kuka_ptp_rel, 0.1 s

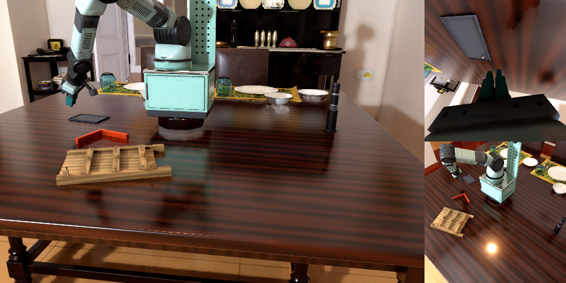R joints 19 61 -44 127 0 -2 50, 105 -436 101, -40 -46 -79, 91 -16 -37, 8. Camera 1436 313 429, -94 -12 -33, -13 99 1

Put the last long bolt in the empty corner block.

PTP_REL {A1 3.03, A2 1.32, A3 1.02, A4 -0.45, A5 3.81, A6 -2.03, A7 3.57}
GRIP(9.2)
